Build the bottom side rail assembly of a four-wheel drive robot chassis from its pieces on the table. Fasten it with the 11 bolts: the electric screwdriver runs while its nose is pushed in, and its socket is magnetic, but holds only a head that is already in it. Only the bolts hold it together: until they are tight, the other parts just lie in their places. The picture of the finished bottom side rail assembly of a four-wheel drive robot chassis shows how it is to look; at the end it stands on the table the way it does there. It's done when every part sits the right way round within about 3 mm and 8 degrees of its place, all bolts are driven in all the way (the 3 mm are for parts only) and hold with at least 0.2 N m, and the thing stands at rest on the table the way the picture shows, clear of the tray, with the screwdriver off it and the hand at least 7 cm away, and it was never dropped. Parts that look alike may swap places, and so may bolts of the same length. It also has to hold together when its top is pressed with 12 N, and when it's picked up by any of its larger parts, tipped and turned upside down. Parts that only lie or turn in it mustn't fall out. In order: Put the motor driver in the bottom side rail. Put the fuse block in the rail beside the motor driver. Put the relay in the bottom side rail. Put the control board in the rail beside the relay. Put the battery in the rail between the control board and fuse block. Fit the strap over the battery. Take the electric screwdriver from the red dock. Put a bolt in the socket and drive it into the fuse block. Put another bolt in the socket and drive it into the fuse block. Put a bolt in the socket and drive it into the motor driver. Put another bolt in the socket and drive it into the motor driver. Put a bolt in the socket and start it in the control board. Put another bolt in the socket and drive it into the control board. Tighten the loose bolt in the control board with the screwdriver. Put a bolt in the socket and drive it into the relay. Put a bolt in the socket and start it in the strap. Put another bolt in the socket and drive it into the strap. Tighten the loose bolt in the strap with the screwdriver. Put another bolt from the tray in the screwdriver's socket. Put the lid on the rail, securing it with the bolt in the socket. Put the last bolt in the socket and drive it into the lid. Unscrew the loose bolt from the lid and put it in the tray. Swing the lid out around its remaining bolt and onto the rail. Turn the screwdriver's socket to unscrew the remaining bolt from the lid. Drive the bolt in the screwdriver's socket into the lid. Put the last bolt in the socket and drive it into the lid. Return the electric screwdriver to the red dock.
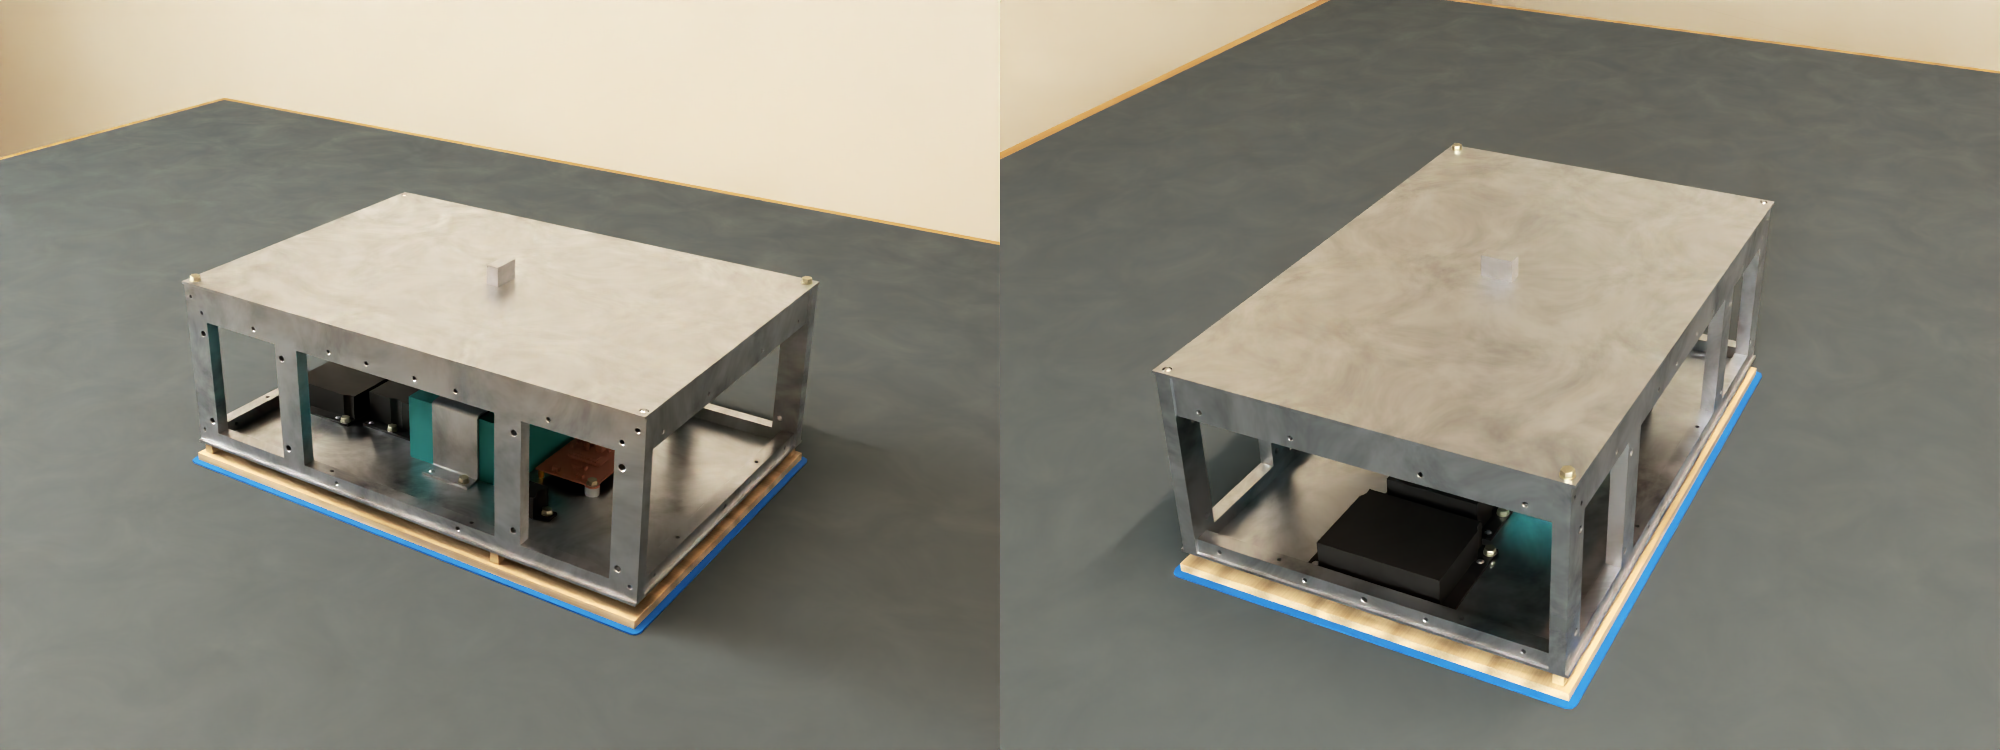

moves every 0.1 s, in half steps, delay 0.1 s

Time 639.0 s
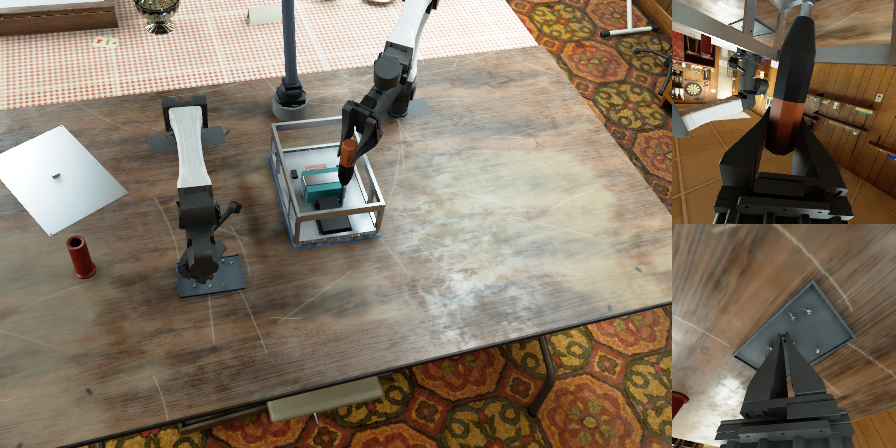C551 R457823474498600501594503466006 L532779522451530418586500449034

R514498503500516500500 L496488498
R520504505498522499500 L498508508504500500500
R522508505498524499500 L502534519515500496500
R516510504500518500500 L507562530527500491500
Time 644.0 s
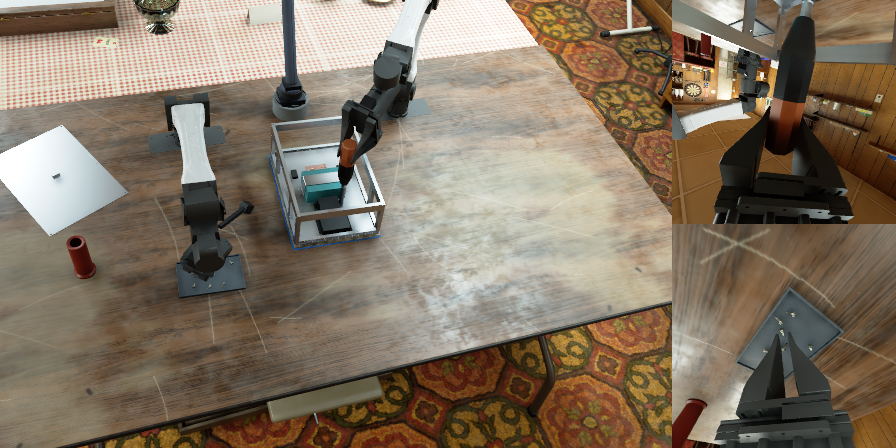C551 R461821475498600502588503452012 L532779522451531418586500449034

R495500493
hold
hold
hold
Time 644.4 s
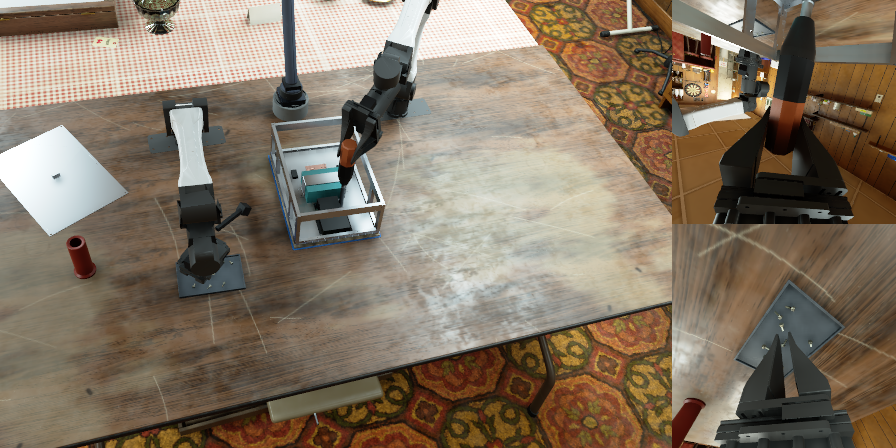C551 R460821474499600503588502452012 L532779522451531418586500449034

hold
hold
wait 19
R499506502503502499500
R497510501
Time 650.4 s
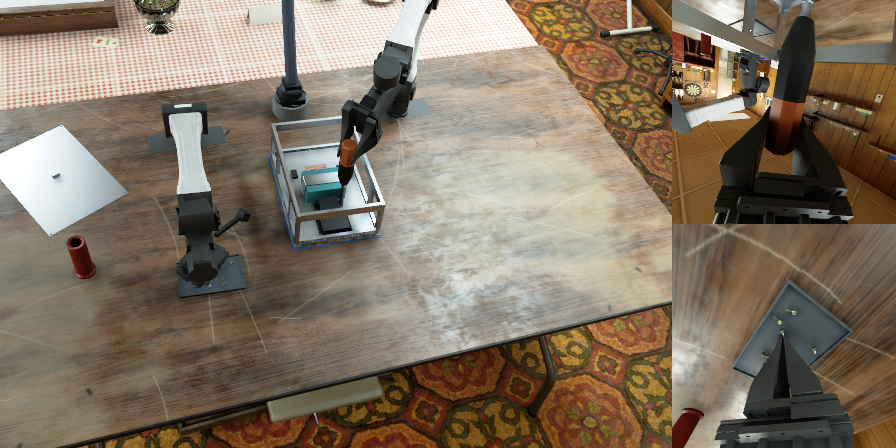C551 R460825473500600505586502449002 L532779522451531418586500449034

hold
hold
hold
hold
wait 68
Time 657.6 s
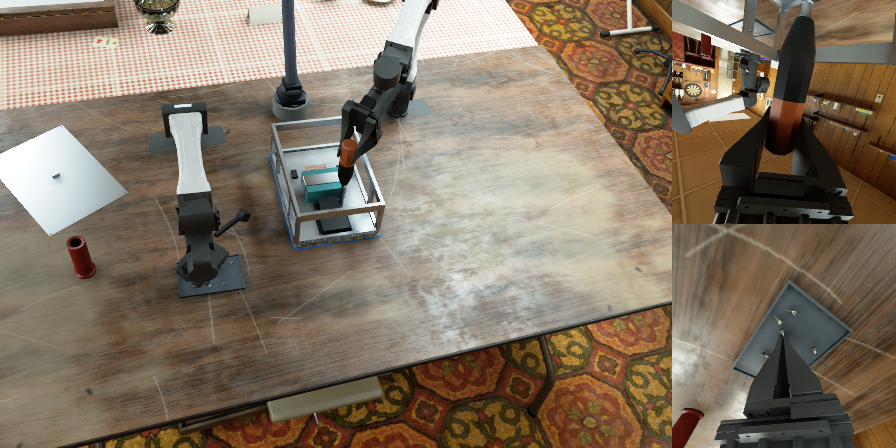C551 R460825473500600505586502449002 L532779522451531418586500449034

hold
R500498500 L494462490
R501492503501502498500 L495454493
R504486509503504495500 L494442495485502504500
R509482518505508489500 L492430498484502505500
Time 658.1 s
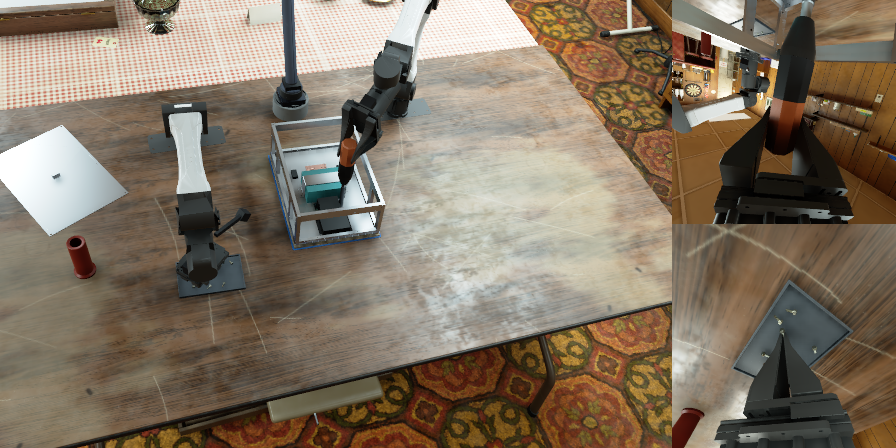C551 R460825474500600505586502449002 L532778522451531418586500449034

R512478530510512485500 L486412506481500506500
R513478540513516479500 L479396514476500508500
R514478547515520474500 L468384524471496512500
R517480551516522472500 L458380530469492518500
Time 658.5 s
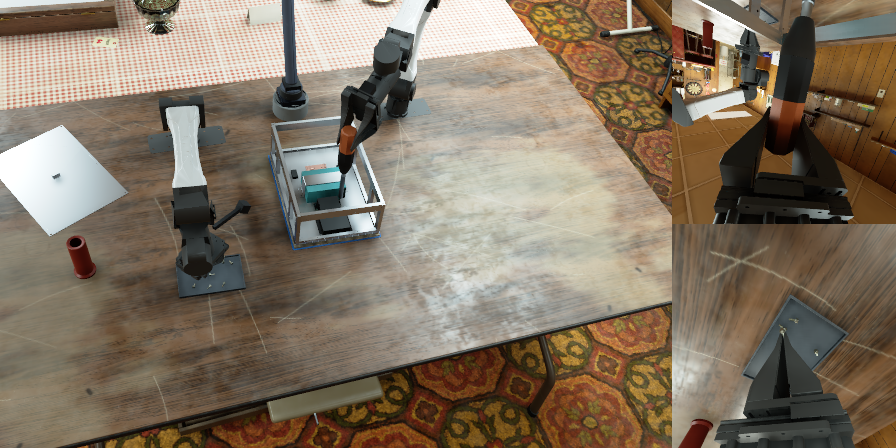C551 R462822478510599510582497443002 L530769524451528417586498449034

R517478556518522473500 L447382529470490525500
R516474557518522473500 L437388522470490532500
R513472558519522471500 L423402510471494539500
R511472557519524471500 L411416500474496543500
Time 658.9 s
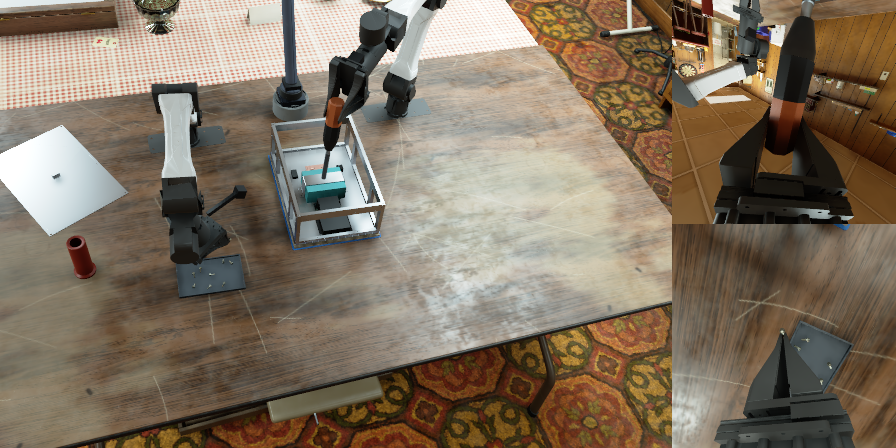C551 R464818489529594518573490432002 L520756531454515413588500453034

R512472555519524471500 L402438491477500542500
R515470555519522471500 L399454487479504541500
R517468556519522471500 L404468485478508538500
R516468553518522473500 L417476487480508535500
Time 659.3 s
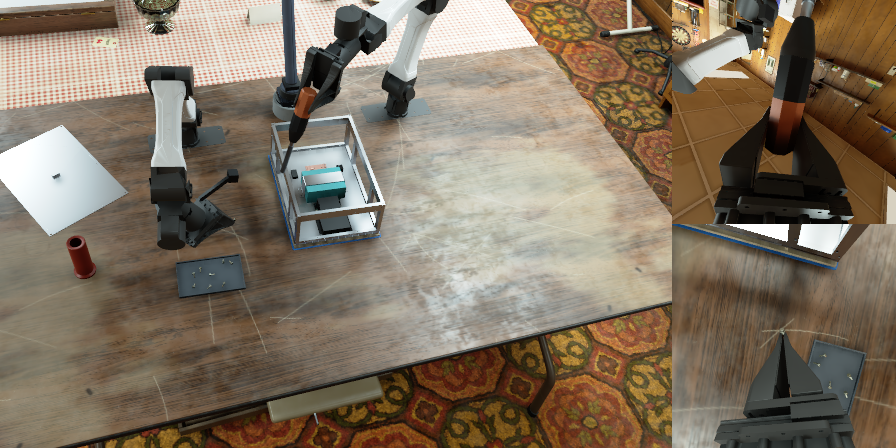C551 R466813498547585523561487422002 L505751530454501411588511454034

R514468552518524473500 L440480490481506529500
R511468550518524473500 L461478494484504523500
R508470547517522475500 L479474496
R506476541515518479500 L492468498487500518500
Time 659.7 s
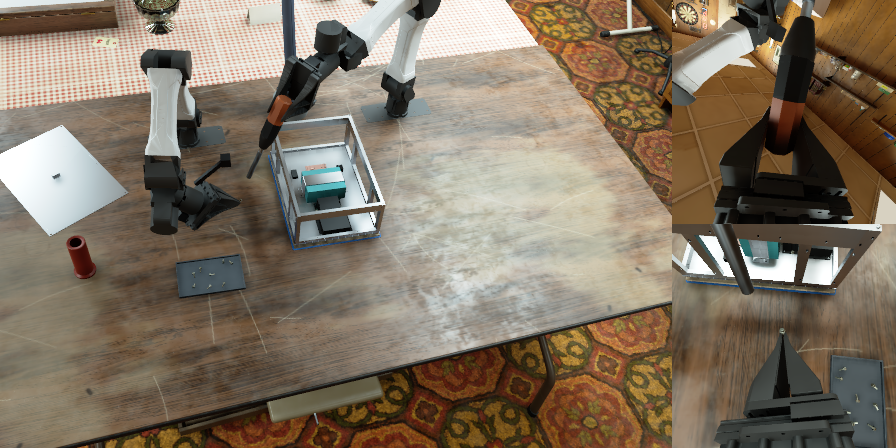C551 R469807509567570524545487412002 L490756527450491414584519449034

R504482531511514483500 L498462499
R505486521508510488500
R504492511504506493500
hold
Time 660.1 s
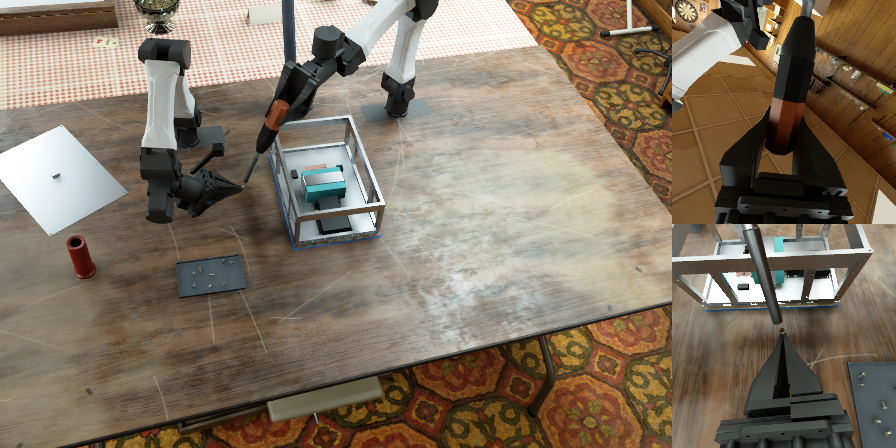C551 R469803516577560522535489407002 L490759527451491414584520450034

hold
hold
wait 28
R503494499
R506490501
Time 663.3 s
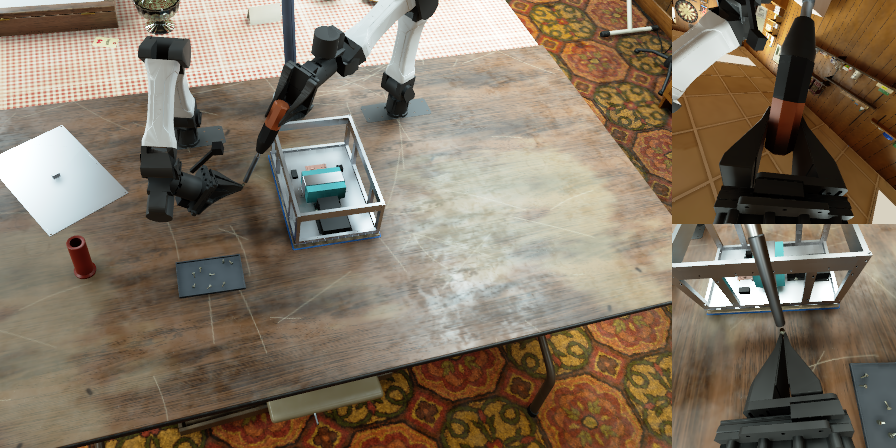C551 R470803516578559522534489407002 L490759527451491414584520450034

R504490500
R504492500
hold
R502494501
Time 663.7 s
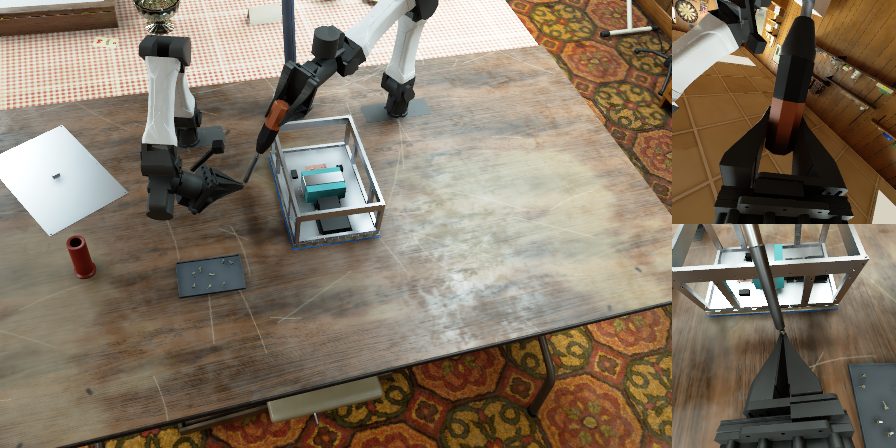C551 R470802516578559521534489406002 L490759527451491414584520450034

R502492501
R502492501
hold
R502496501503500499500
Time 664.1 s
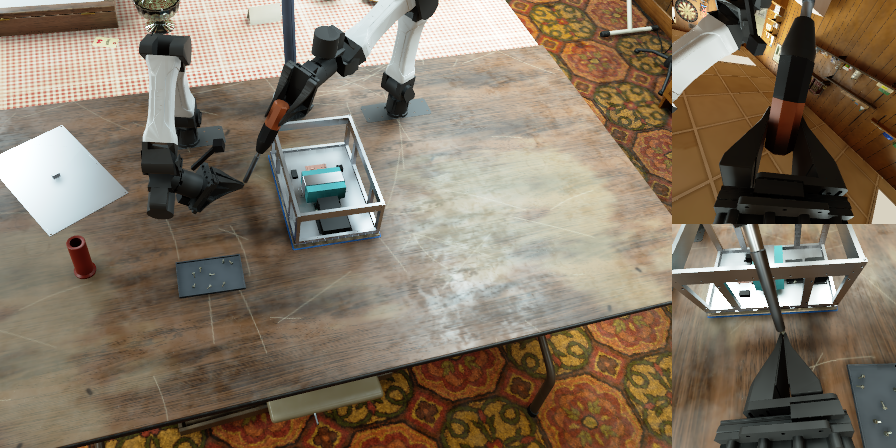C551 R470801516578559521534489406002 L490758527451490414584520450034

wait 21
R501500503
hold
hold
R503498504
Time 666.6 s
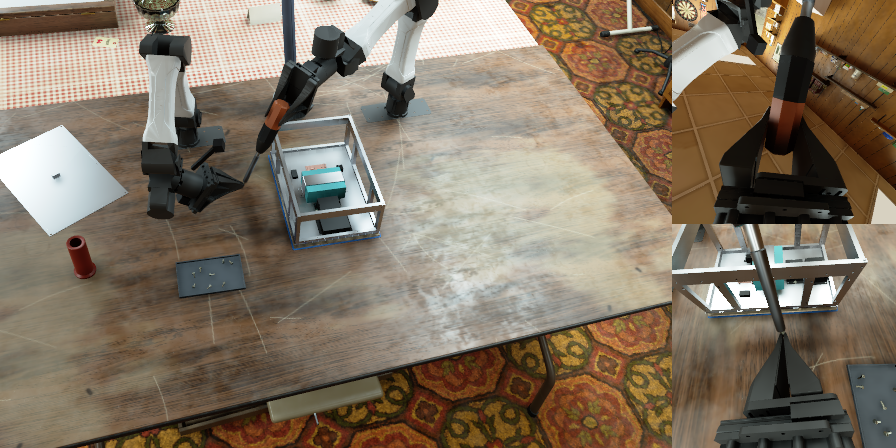C551 R470801516578559521534489406002 L490758527451490414584520450034

R503496504
hold
R502494501
hold
hold
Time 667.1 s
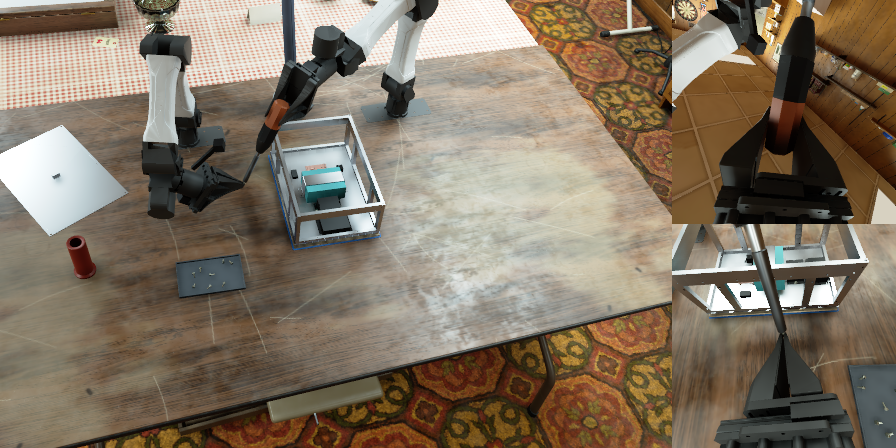C551 R470801517578559521534490406002 L490758527451490414584520450034

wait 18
R502498501
R500500500
hold
R501498498
R503498499
R502496501
hold
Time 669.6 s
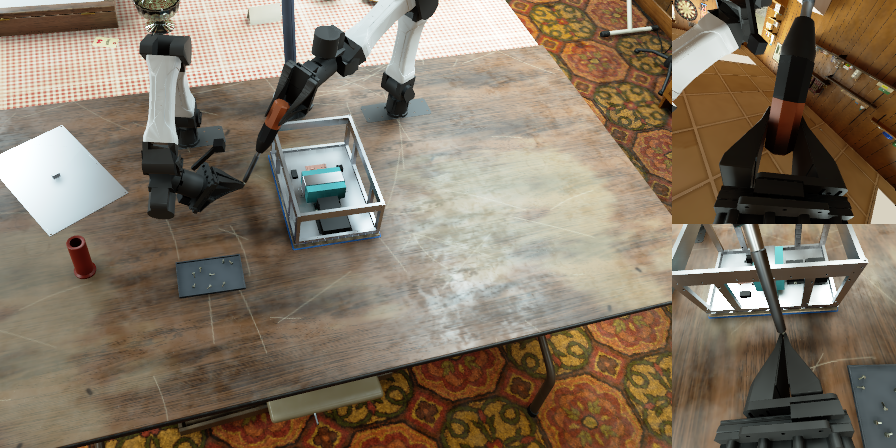C551 R471801516578559522534490406002 L490758527451490414584520450034

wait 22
R498500499
R496500498
hold
R500498500
R502496501
hold
R500496500
hold
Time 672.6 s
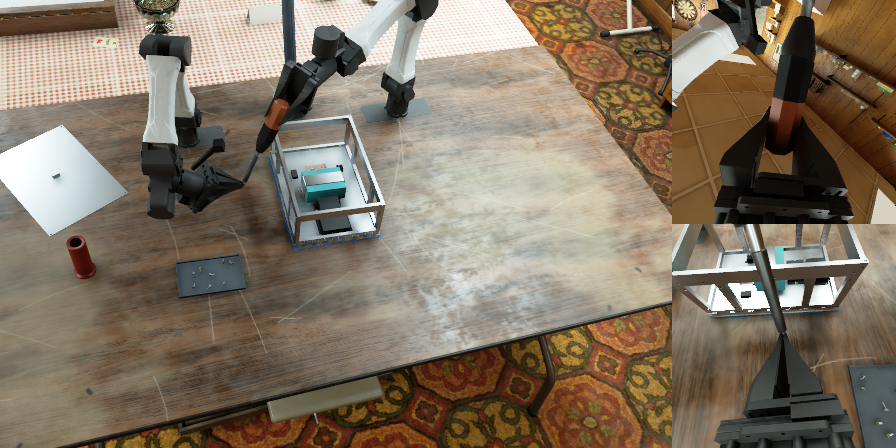C551 R470801516578559522534490407002 L490758527451490414584520450034

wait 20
R498498499
R498500499
hold
R501496503
hold
R502494501
hold
R500496500
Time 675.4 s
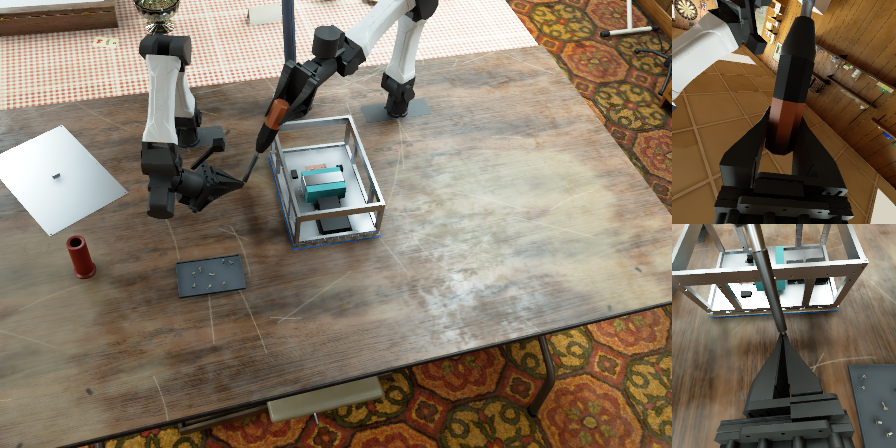C551 R470800516578559522534490407002 L490758527451490414584520450034

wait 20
R498498499
R496500498
R498498499
R502496501
hold
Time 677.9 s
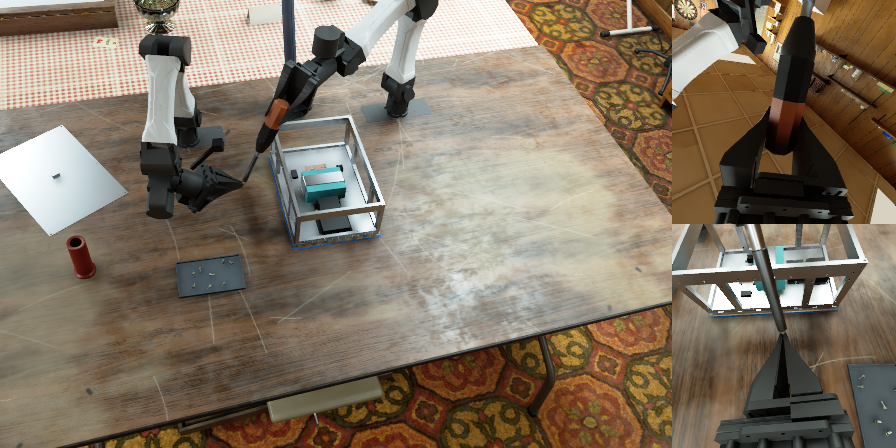C551 R470800516578559522534490407002 L490758527451490414584520450034

R502496501
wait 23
R502496501501502498500 L499464502490502511500
R504492502502502496500 L499470502491502509500
R506484501505502491500 L496482503495502506500
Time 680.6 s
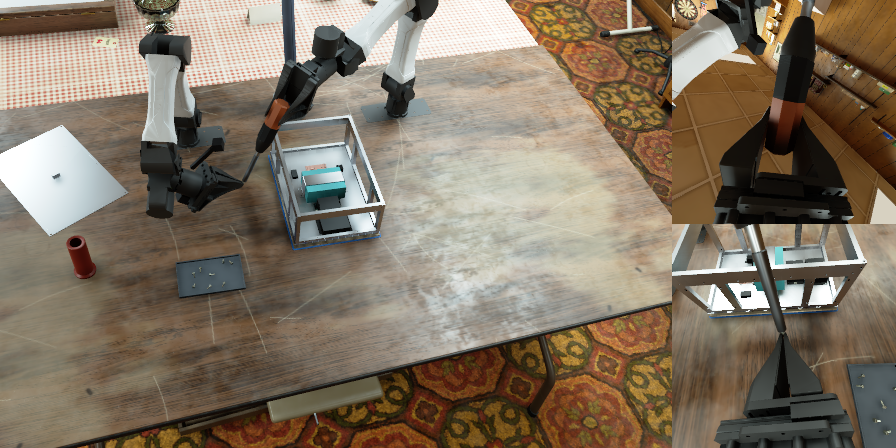C551 R470800516578559521534490406002 L489758527451490414584520450034

R508474502506504487500 L496496504499502502500
R513462505511506483500 L495508506504504500500
R518450505513508478500 L494520508508506497500
R518446505515508474500 L488524510510508498500
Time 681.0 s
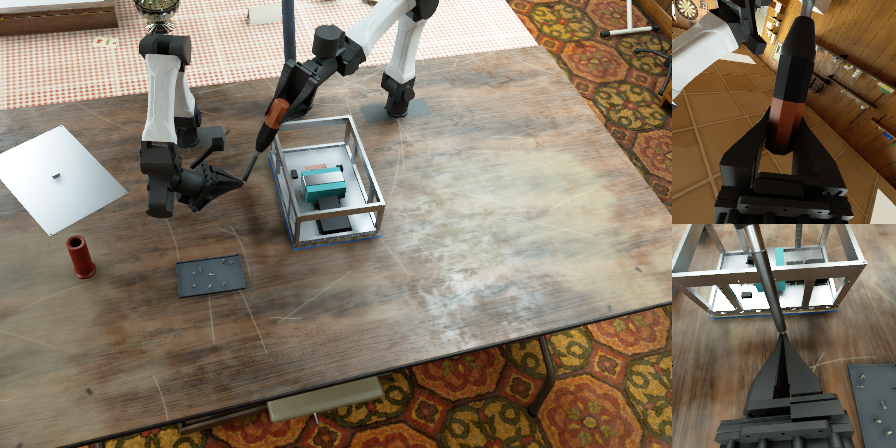C551 R470800517578558522534490406002 L490758527451489414584521450034

R521444504515508474500 L482522513509510500500
R521444504515510474500 L479518514508512502500
R519452503513508478508 L480512512507512504500
R513470502507506486500 L487496509501508507500
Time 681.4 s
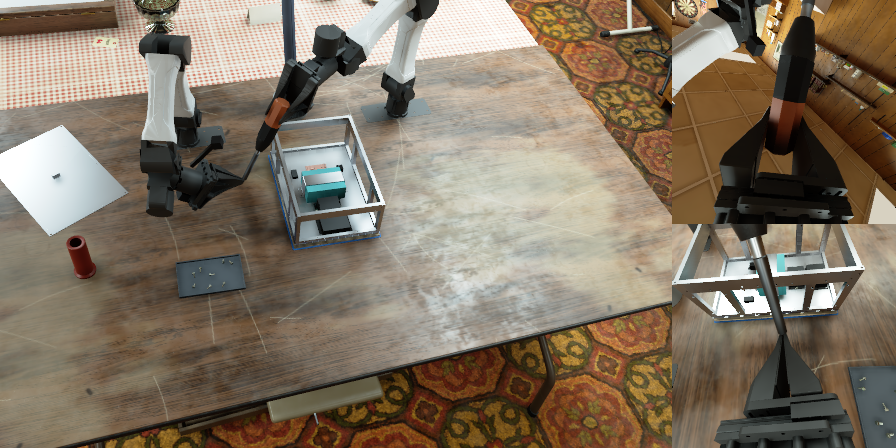C551 R470798517579557523533491406002 L490757527451489414584521450034

R506486501504502493500 L494480504495506509500
R501498503501502498500 L497472501493502510500
R496506500499500502500 L500466500490500511500
R495510497498500504500 L500460500487500512500
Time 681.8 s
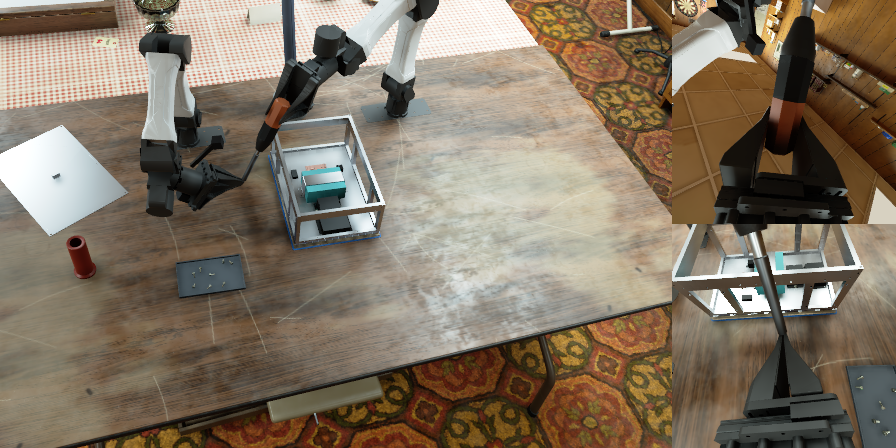C551 R470799517579558521533489406002 L490757527451489414584521449034

R495512497498498504500 L498454499487500513500
R496512498
R498508499498498504500
hold
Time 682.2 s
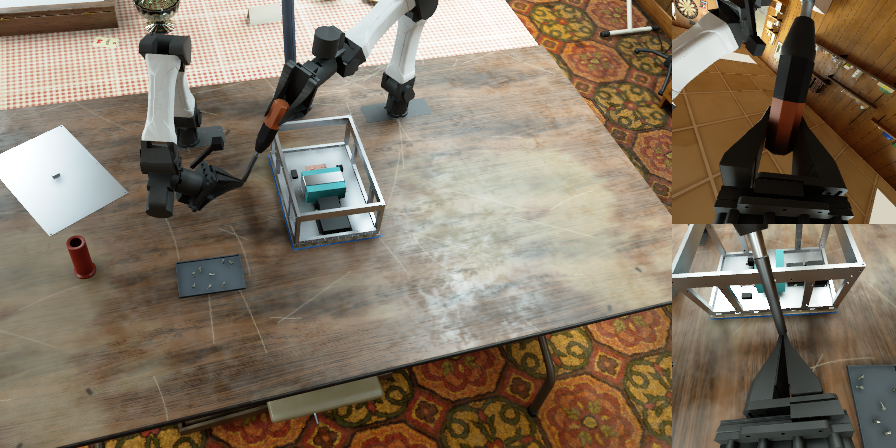C551 R470799517578558522534489407002 L489758527451489414584521449034

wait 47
R496506498498500504515
R496506498499500502509
R498502499
R499502502500498500500
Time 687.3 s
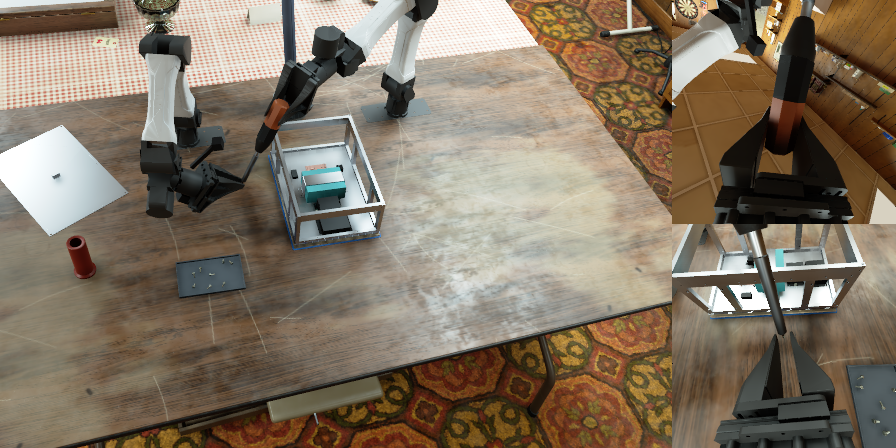C551 R470800516578558522534489407015 L489758527451489414584521449034

hold
R500502500502500501500
R500500500
L501450503
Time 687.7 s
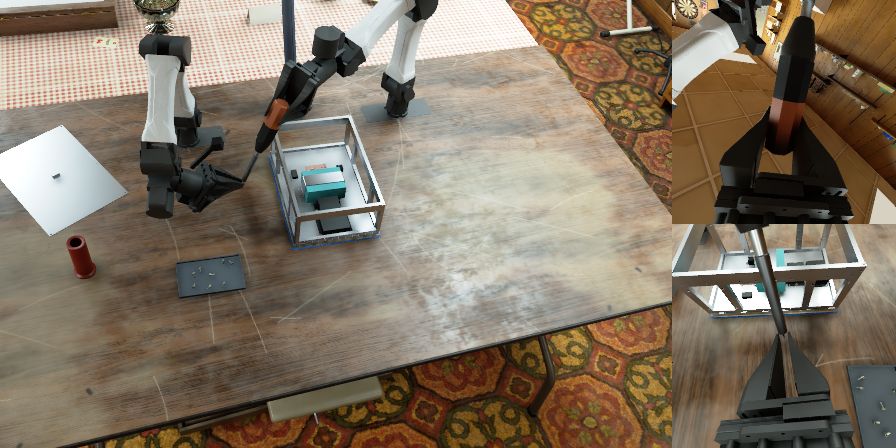C551 R470800516578558522534489407011 L489758527451489414584521449034

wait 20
R496500500 L502448501
R492500498 L504442500487498513500
R483498498497500501500 L505432498488496510500
R467496499495500502500 L508422493493494505500
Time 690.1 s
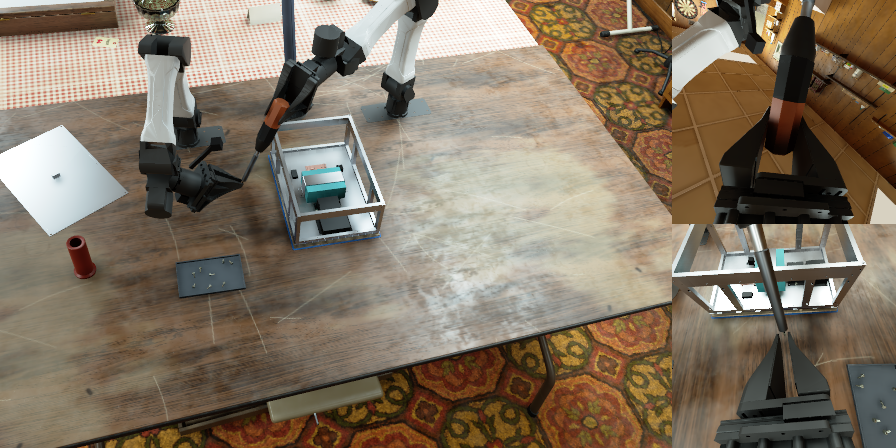C551 R469799516578558522534490407011 L490757526451489413584520450034

R453492505490498502500 L508414484497492501500
R444490514483494503500 L510410476501492494500
R442490522475490505500 L516414468505490491500
R447492529470484507500 L526428462509488487500
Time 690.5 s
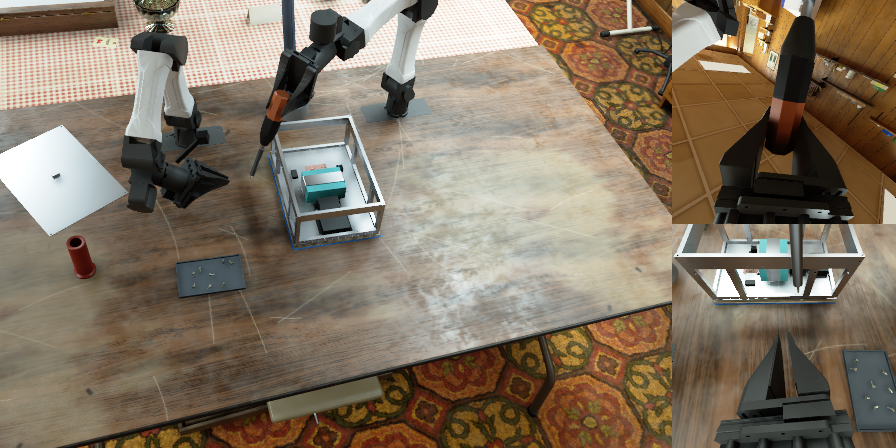C551 R460798518577561518536482408011 L491749524454500411588514454034

R455496531470480507500 L537448463510490485500
R462504530470474507500 L548470463511492483500
R467508526470472507500 L554492464509494482500
R473510522470470507500 L552512464505496485500
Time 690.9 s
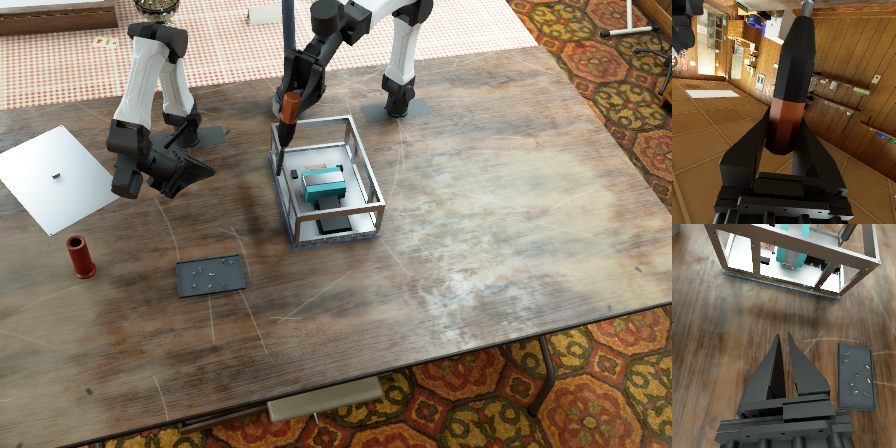C551 R452798523571569515549467419011 L499746518461520410592505461034

R475510519472468506500 L547528461501500489500
R477510515474468507500 L540542460495502497500
R478512512474466507500 L533550461491504504500
R479512507475466505500 L528552463487504507500
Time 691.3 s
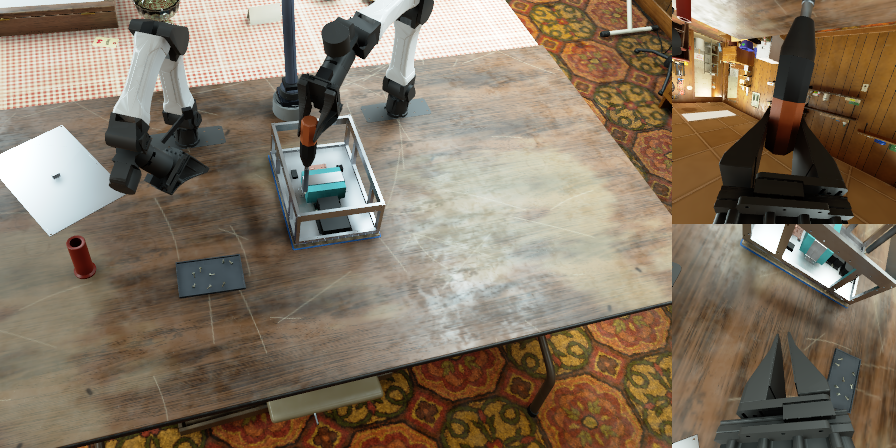C551 R448800526565574515563457436011 L509756513464530412592498462034

R478512504475466505500 L522538469486504511500
R477512502477466506500 L517522475
R479512498477464506500 L510504480
R480512495477464506500 L504486484
